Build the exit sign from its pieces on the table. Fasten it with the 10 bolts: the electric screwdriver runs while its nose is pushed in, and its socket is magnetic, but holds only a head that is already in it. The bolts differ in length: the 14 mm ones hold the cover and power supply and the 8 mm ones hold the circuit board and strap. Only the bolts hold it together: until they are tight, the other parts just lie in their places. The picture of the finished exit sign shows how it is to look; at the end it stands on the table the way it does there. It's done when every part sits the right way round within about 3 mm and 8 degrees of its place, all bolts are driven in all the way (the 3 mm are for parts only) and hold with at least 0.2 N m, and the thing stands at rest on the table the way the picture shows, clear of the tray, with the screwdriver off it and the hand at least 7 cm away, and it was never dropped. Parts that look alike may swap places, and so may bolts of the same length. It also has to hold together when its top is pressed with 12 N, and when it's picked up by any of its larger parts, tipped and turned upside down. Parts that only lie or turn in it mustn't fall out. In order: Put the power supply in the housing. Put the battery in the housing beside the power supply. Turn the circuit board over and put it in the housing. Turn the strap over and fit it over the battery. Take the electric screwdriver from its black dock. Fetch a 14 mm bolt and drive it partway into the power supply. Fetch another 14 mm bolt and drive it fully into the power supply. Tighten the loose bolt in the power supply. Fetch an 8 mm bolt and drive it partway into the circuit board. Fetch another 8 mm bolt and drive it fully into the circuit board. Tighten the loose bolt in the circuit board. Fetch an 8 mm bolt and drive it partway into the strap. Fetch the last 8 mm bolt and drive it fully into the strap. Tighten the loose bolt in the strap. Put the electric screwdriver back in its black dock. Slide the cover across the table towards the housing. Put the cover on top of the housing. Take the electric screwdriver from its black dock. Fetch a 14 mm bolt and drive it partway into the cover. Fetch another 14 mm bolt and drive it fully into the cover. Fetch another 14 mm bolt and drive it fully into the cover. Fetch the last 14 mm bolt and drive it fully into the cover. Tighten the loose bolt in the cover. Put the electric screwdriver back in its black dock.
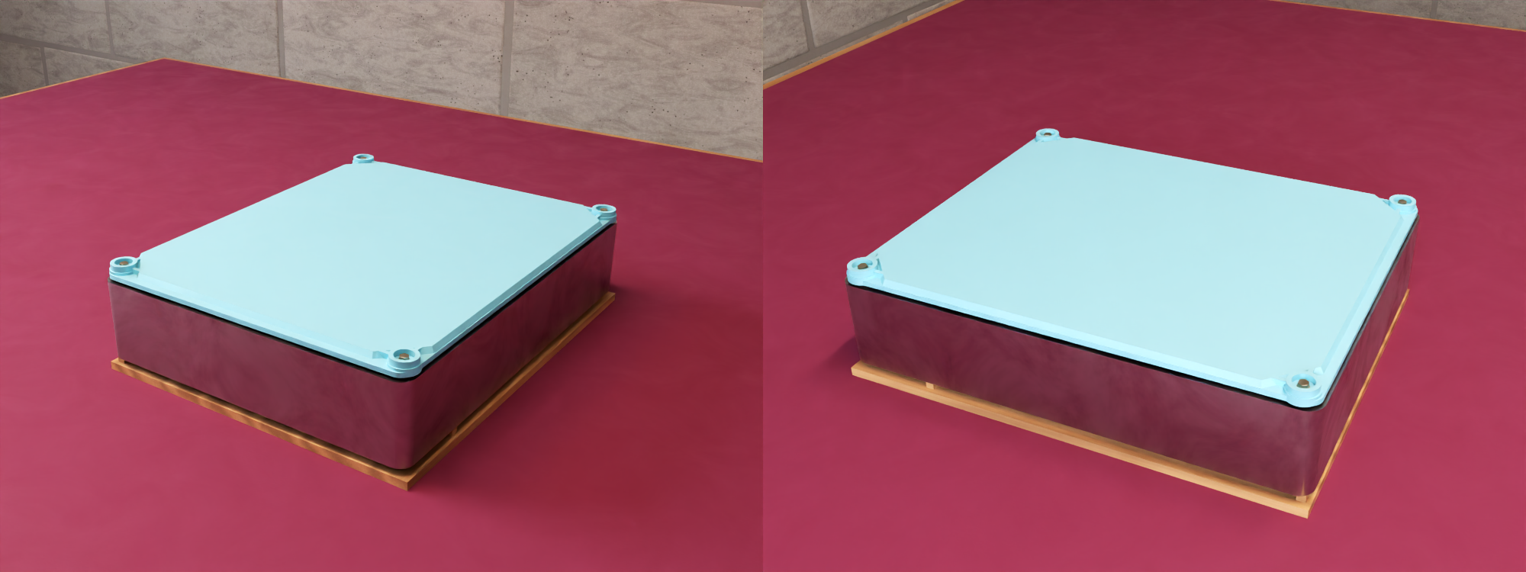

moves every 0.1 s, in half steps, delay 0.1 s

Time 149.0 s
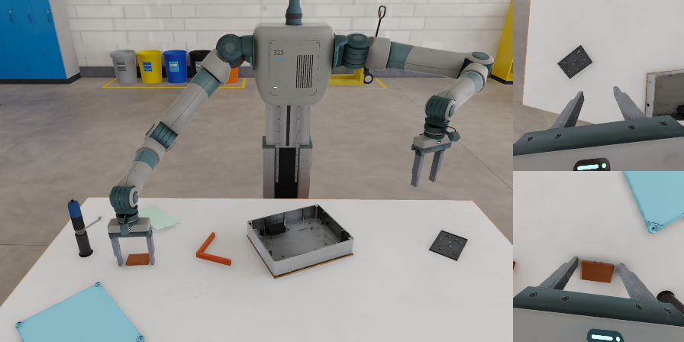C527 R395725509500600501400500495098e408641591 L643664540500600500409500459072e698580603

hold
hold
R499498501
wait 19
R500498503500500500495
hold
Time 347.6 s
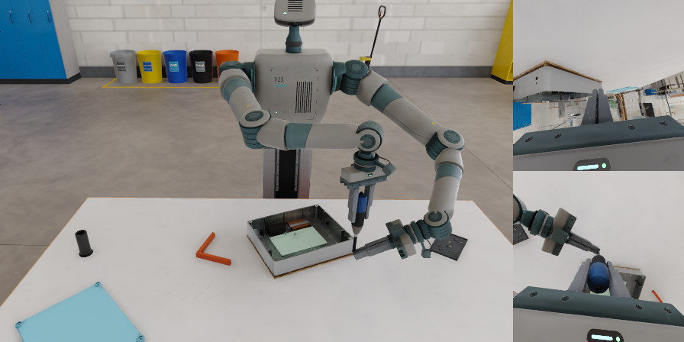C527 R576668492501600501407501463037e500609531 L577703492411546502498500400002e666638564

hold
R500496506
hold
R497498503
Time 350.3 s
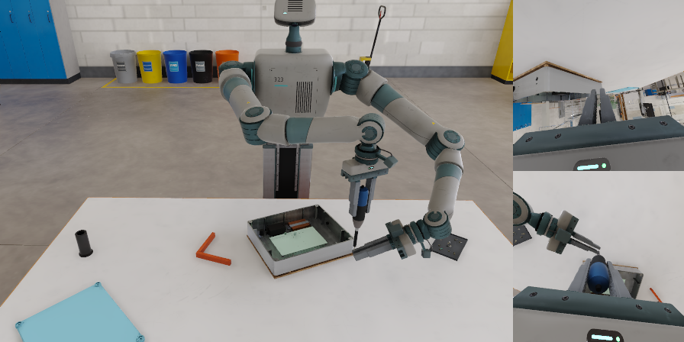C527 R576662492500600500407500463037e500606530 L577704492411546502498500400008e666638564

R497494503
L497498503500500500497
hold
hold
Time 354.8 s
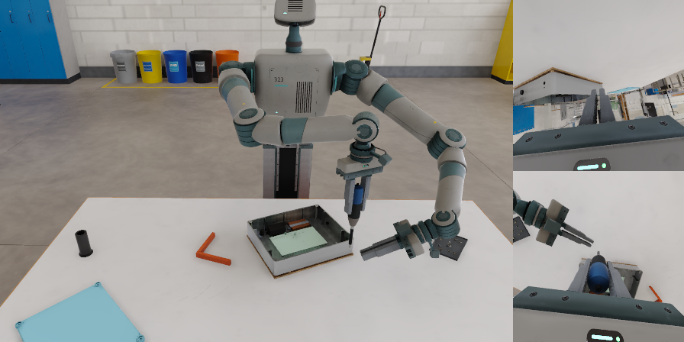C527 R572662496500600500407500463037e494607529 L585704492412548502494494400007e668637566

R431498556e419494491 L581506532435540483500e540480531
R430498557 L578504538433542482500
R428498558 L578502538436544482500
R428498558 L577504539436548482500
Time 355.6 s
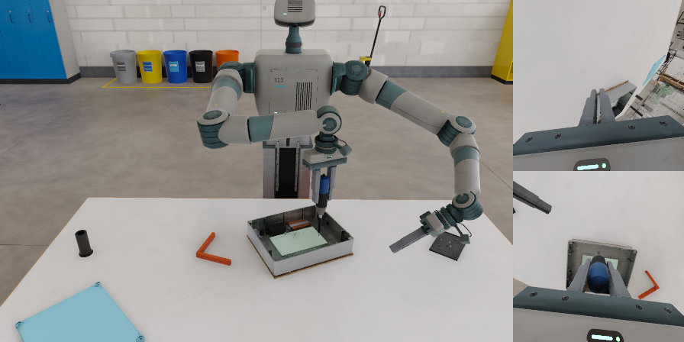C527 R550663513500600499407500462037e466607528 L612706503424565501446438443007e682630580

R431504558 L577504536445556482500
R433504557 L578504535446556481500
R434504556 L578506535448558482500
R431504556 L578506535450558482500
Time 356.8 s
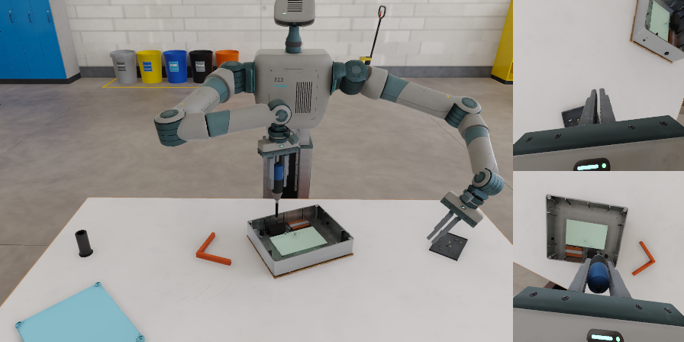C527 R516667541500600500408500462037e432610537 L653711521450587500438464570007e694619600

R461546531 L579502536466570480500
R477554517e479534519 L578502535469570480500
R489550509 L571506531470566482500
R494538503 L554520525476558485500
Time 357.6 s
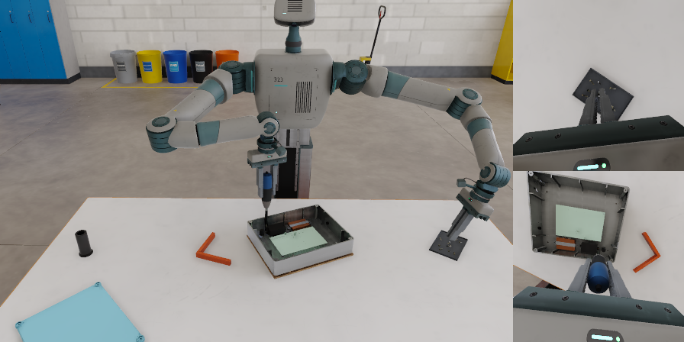C527 R508679547500600500408500462037e424618543 L674716530466594499496500600007e698614607

R499500501 L496508501
hold
L499500501
hold
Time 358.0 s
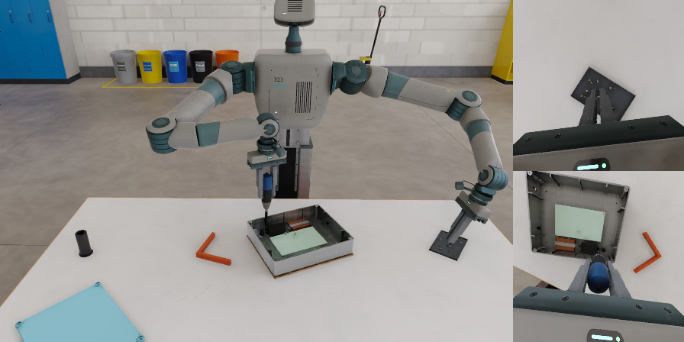C527 R508680547500600500408500462037e424619543 L673719530467594499498500600007e697615607

hold
hold
hold
hold
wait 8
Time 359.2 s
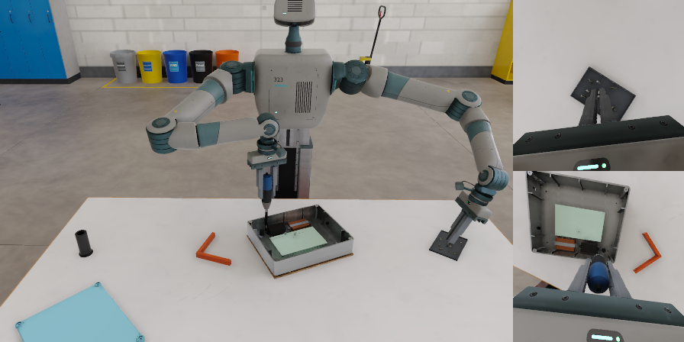C527 R508680547500600500408500462037e424619543 L674719530467594499498500600007e697616607

hold
hold
hold
hold
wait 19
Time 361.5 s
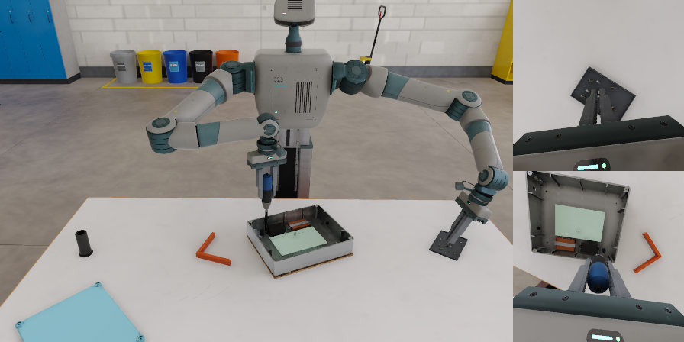C527 R508680547500600500408500462037e424619543 L674719530467594499498500600007e697616607

hold
hold
hold
hold
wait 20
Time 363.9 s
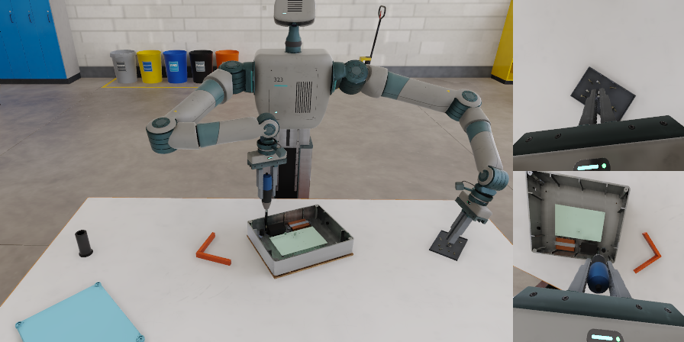C527 R508680547500600500408500462037e424619543 L674719530467594499498500600007e697616607

hold
hold
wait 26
R500498503
R501502501
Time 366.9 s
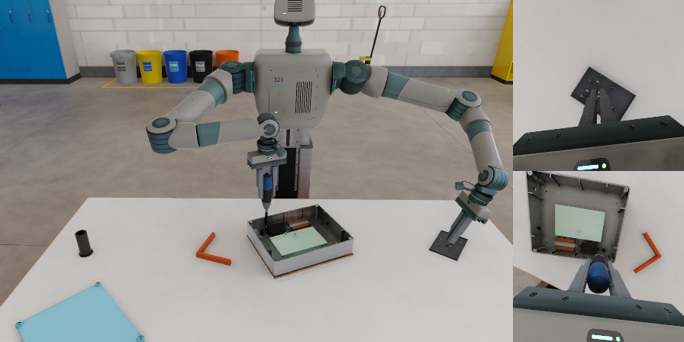C527 R508680547500600500408500462037e424619543 L674719530467594499498500600007e697616607

R503508500
R503510497
R503512497
R501512499
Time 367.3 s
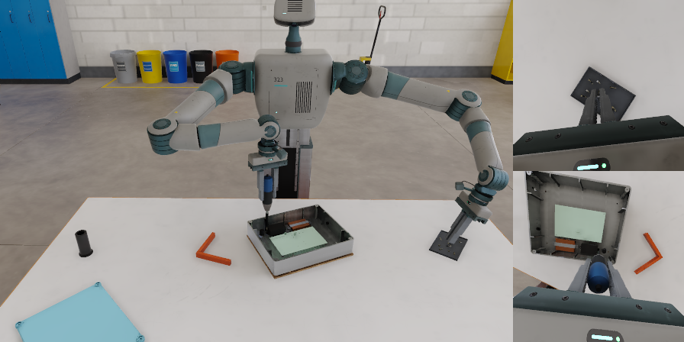C527 R509682546500600500408500462037e424620543 L674719530467594499498500600007e697616607

R500510500
R499506501
R499502501
R499502501
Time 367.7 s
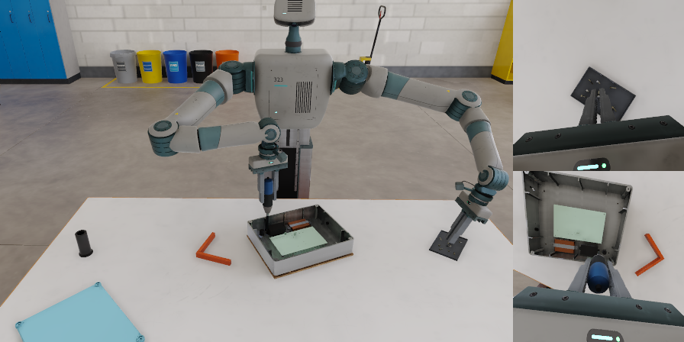C527 R509684546500600500408500462037e425621543 L674719530467594499498500600007e697616607

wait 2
R499498501
hold
R499498501
hold
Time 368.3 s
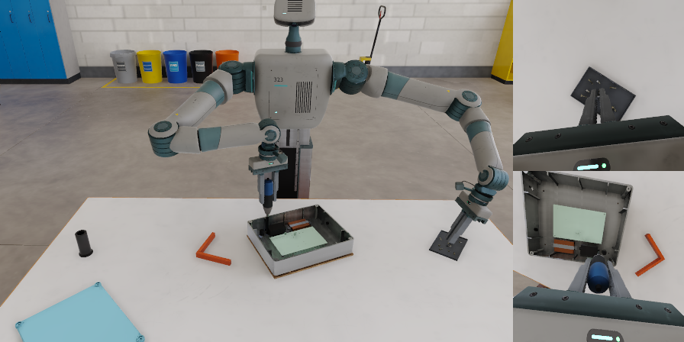C527 R509685546500600500408500462037e425622543 L674719530467594499498500600007e697616607

R497498503
hold
R497496506
R499496504
hold
R500498500
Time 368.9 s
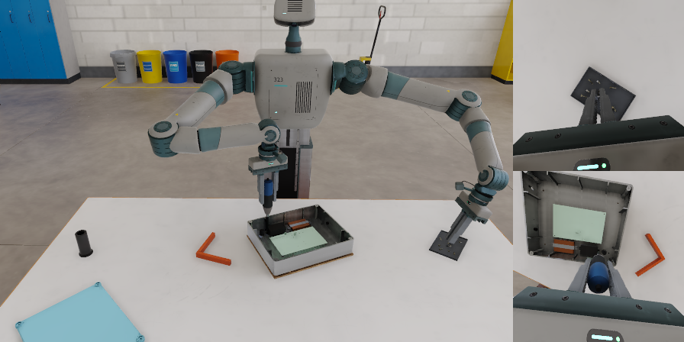C527 R509685546500600500408500462037e424622544 L674719530467594499498500600007e697616607

hold
R499498499
hold
hold
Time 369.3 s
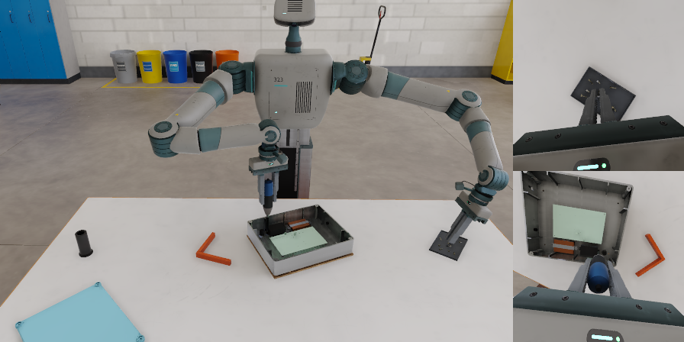C527 R509685546500600500408500462037e425622543 L674719530467594499498500600007e697616607

R497496503
R496496504
R496496507
hold
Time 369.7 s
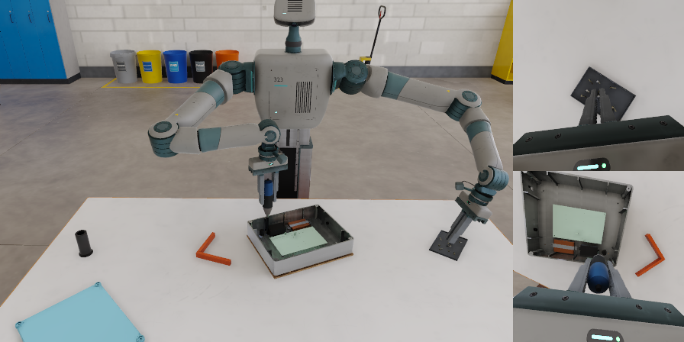C527 R509685546500600500408500462037e424622544 L674719530467594499498500600007e697616607

R500498506
R500498503
R501498501
R500496500
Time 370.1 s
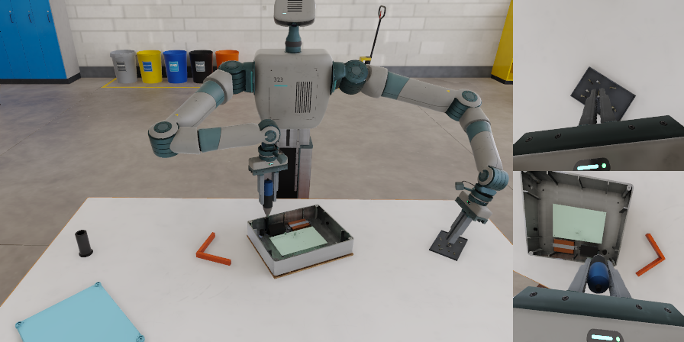C527 R509686546500600500408500462037e424622544 L674719530467594499498500600007e697616607

R499496499
hold
hold
hold
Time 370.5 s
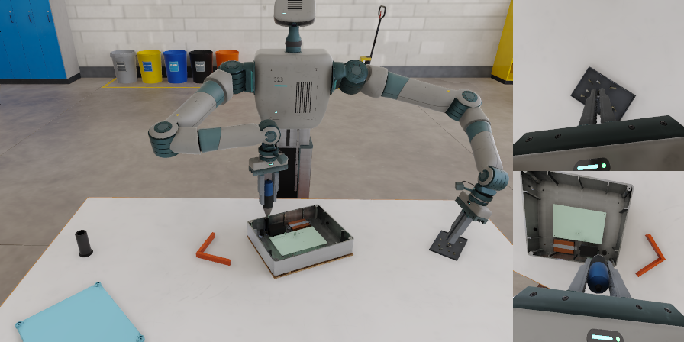C527 R509686546500600500408500462037e425622544 L674719530467594499498500600007e697616607

R497496503
hold
hold
hold
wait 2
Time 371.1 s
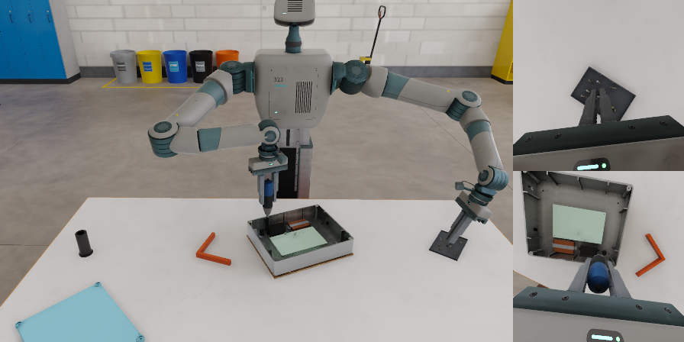C527 R509686546500600500408500462037e424622544 L674719530467594499498500600007e697616607

hold
hold
hold
R499498504
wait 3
R497498503
R497500503
hold
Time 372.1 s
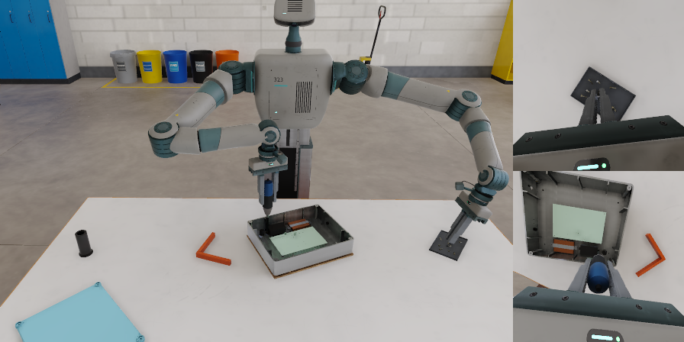C527 R509686546500600500408500462037e424623544 L674719530467594499498500600007e697616607

R499500501
R499500501
R500502503
R500502503
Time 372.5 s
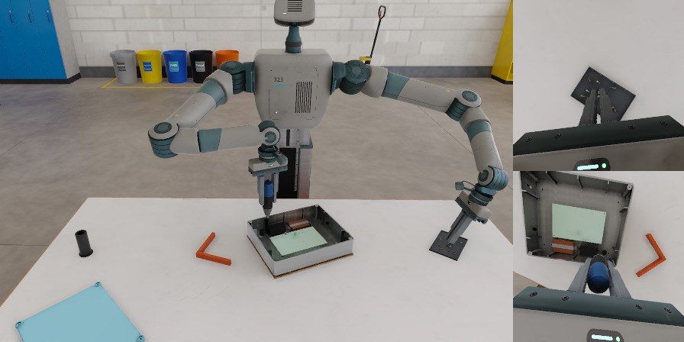C527 R509687546500600500408500462037e424623544 L674719530467594499498500600007e697616607

R499502501
R499502501
R499502501
R499496501
hold
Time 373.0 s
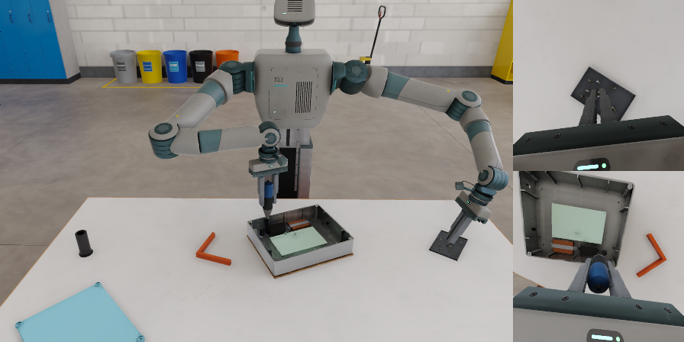C527 R509687546500600500408500462037e425624544 L674719530467594499498500600007e697615607

hold
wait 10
R499498501
R497498500
R496498501
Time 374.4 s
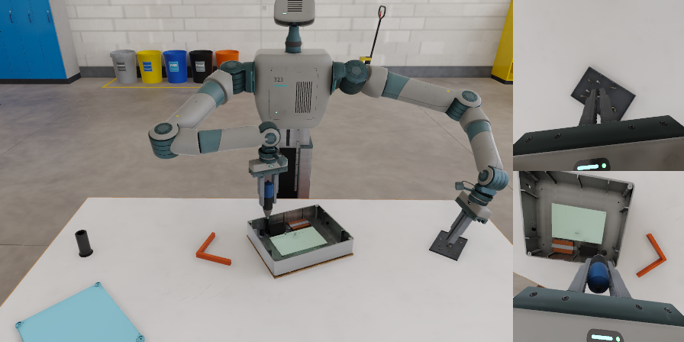C527 R509687546500600500408500462037e425624544 L674719530467594499498500600007e697616607

R496498504
R496498507
hold
R499498507
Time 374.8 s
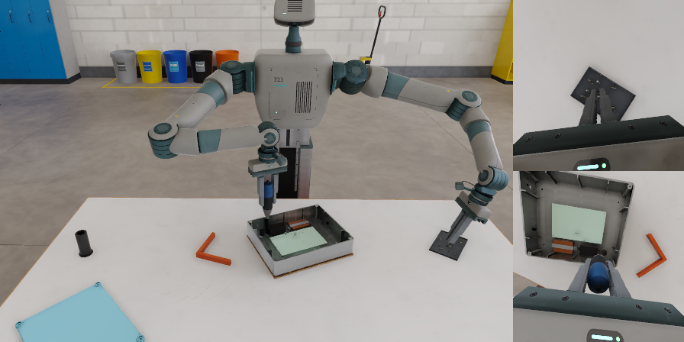C527 R509687546500600500408500462037e424624544 L674719530467594499498500600007e697616607

R500498506
R500498503
R500498500
R499498499
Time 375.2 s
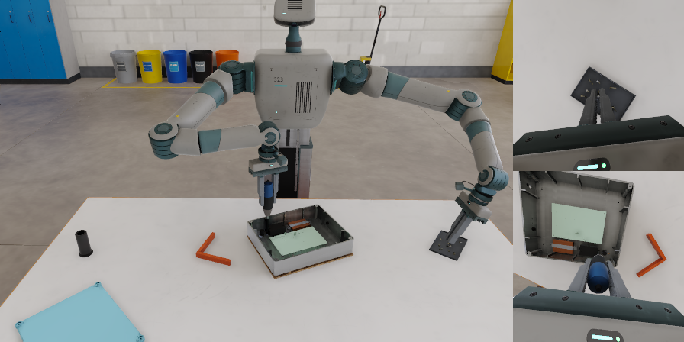C527 R509687547500600499408499462037e424624544 L674719530467594499498500600007e697616607

R499498499
R497498500
R496500501
hold
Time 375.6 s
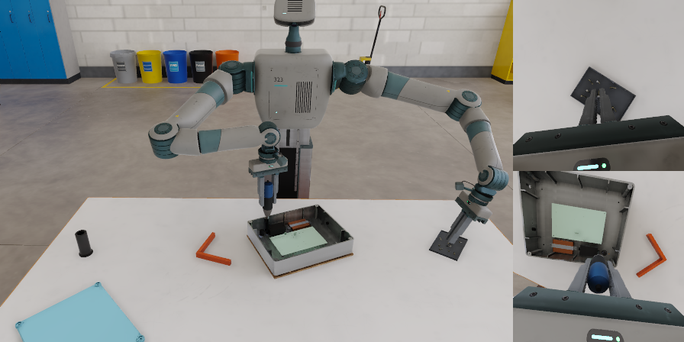C527 R509687546500600500408500462037e424624544 L674719530467594499498500600007e697616607

R496500504
hold
R499500504
hold
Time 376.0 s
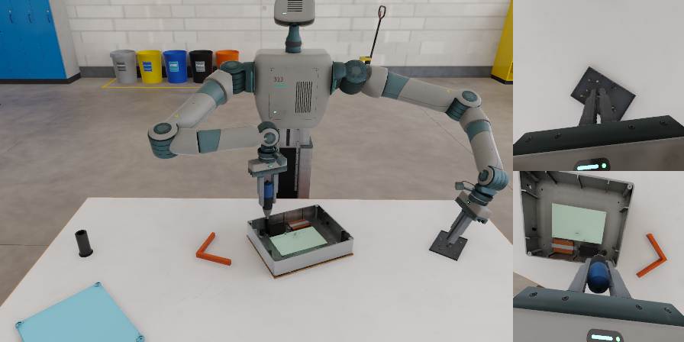C527 R509687546500600500408500462037e424624544 L674719530467594499498500600007e697616607

R500500503
hold
hold
hold
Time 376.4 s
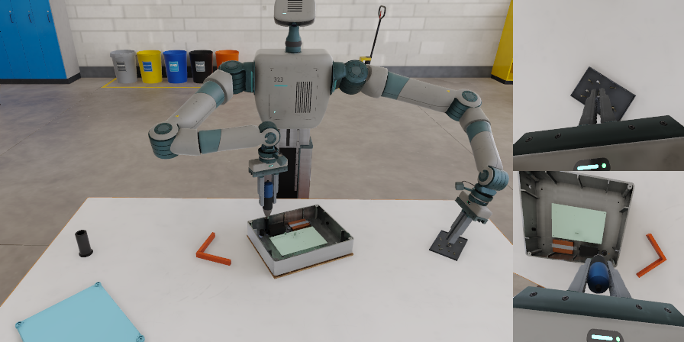C527 R509688546500600500408500462037e424624544 L674719530467594499498500600007e697616607

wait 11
R499506501
R499508501
R499508501
hold
hold
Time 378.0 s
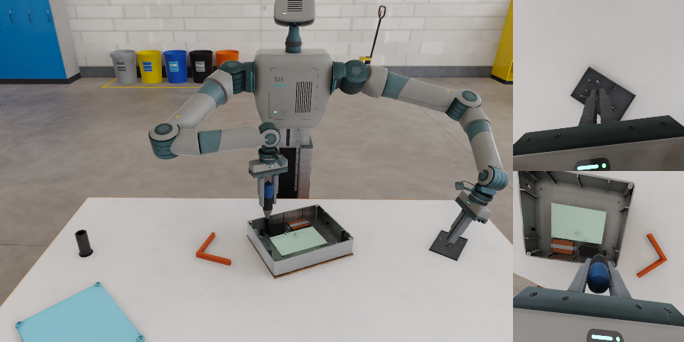C527 R509688546500600500408500462037e425624544 L674719531467594499498500600007e697616607

R497504503
hold
hold
hold
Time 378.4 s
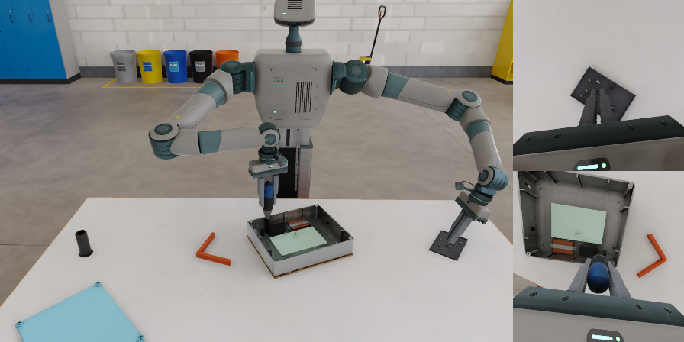C527 R509688546500600500408500462037e424624544 L674719530467594499498500600007e697616607

hold
hold
hold
hold
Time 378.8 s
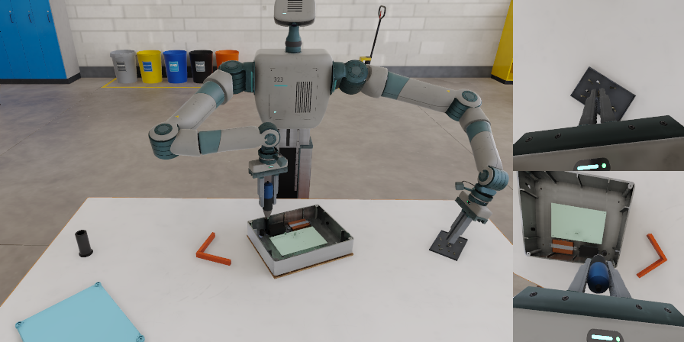C527 R509688546500600500408500462037e424624544 L674719530467594499498500600007e697616607

hold
hold
hold
hold
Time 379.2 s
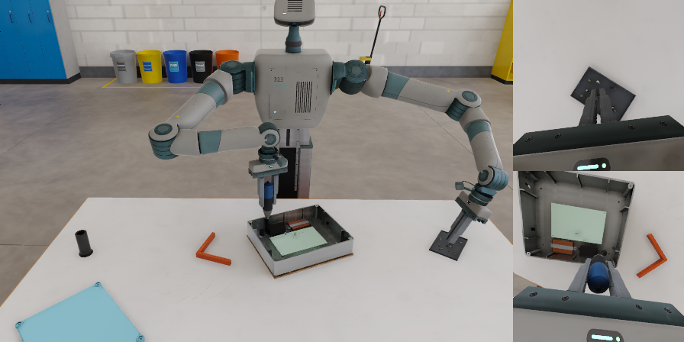C527 R509688546500600500408500462037e424624544 L674719530467594499498500600007e697616607

hold
hold
hold
hold
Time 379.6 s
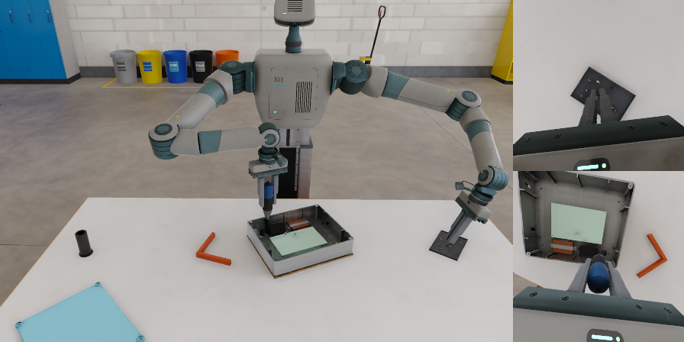C527 R509688546500600500408500462037e424624544 L674719530467594499498500600007e697616607

hold
hold
hold
hold
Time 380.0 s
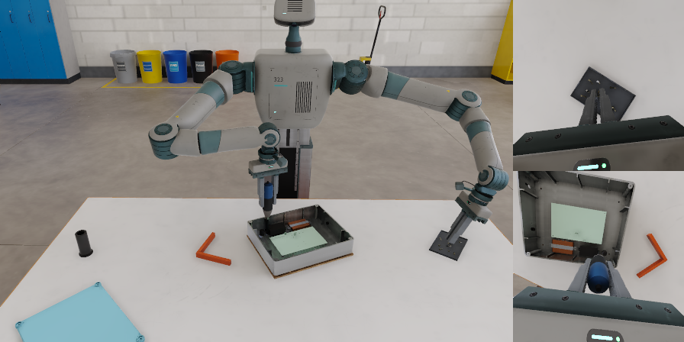C527 R509688546500600500408500462037e424624544 L674719530467594499498500600007e697616607

hold
hold
hold
hold
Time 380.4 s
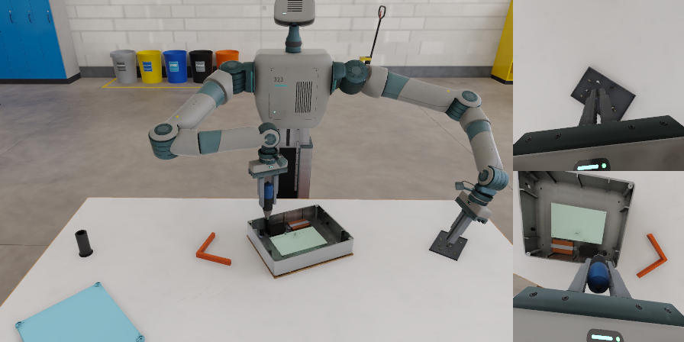C527 R509689546500600500408500462037e424624544 L674719530467594499498500600007e697616607

hold
R499498501
R499496501
hold
hold
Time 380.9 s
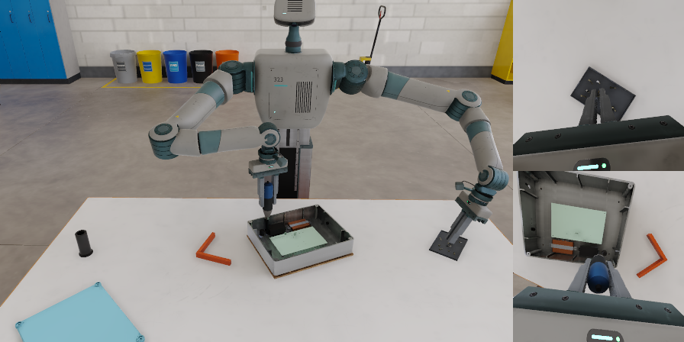C527 R509688546500600500408500462037e424624544 L674719530467594499498500600007e697616607

hold
hold
hold
hold
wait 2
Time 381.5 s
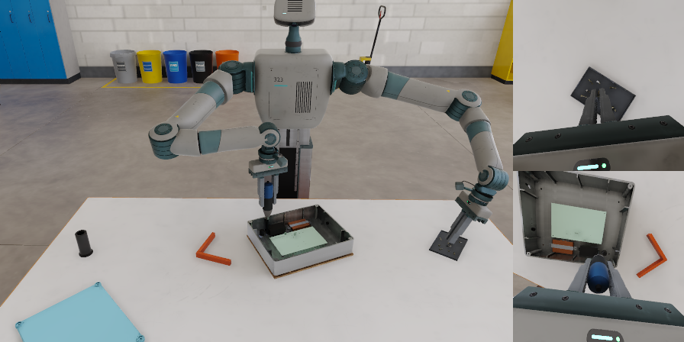C527 R509688546500600500408500462037e424624544 L674719530467594499498500600007e697616607

hold
hold
hold
hold
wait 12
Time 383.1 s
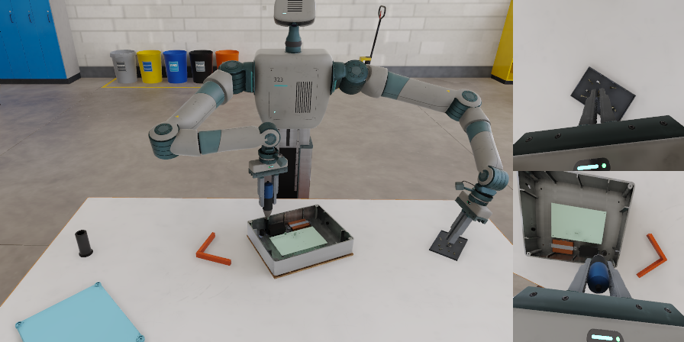C527 R509688546500600500408500462037e424624544 L674719530467594499498500600007e697616607

hold
hold
hold
hold
hold
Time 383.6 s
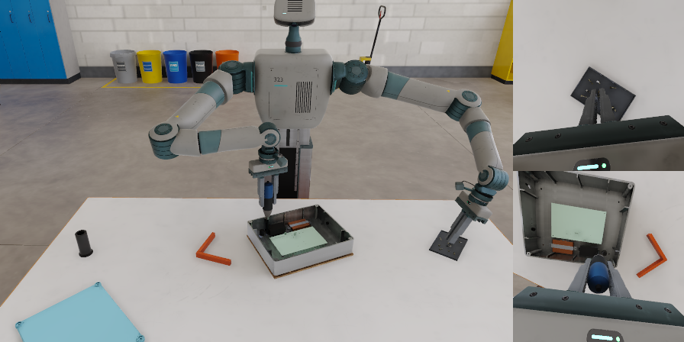C527 R509688546500600500408500462037e424624544 L674719530467594499498500600007e697616607

hold
hold
hold
hold
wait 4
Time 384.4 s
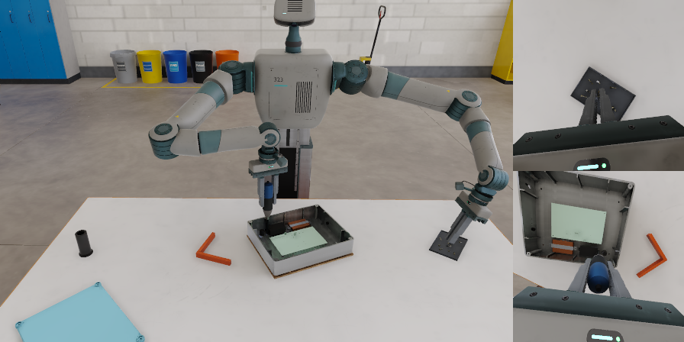C527 R509688546500600500408500462037e424624544 L674719530467594499498500600007e697616607

hold
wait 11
R497498503
R497494503
R497490503 L496500501
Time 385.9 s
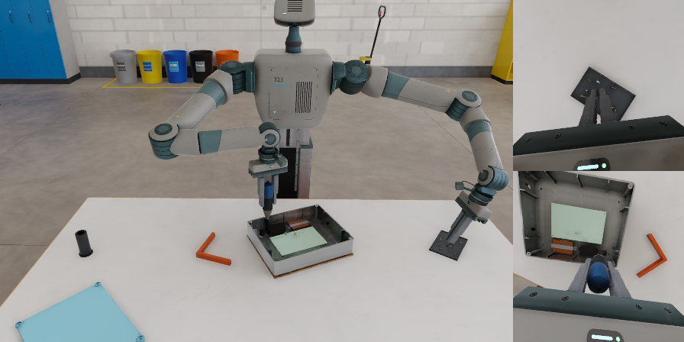C527 R509688546500600500408500462037e424624544 L674719530467594499498500600007e697616607

R499486504 L496504501
R500482503 L493508501
R500482503 L493510501
R499486501 L493510501
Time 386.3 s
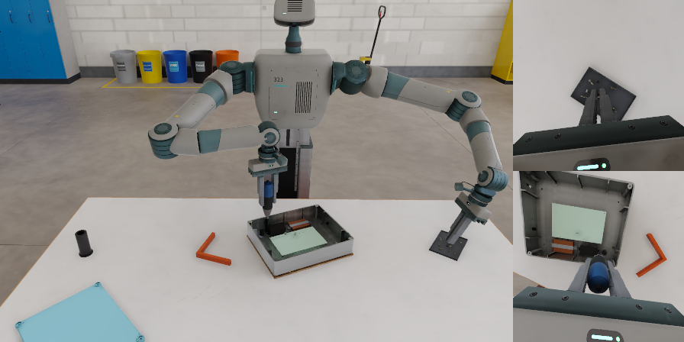C527 R509687546500600500408500462037e424624544 L673720530467594499498500600007e697616607

R497488503 L494510500
R497486503 L494510500500500497500
R499482501 L493508501
R499480501 L494506503
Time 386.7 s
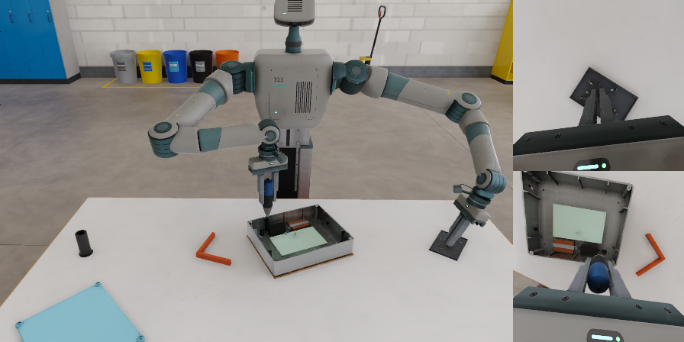C527 R509685546500600500408500462037e424623544 L672722530467594499498500600007e696617606

R500478503 L494504503500500500500
R497476506
R496476507
R496476507
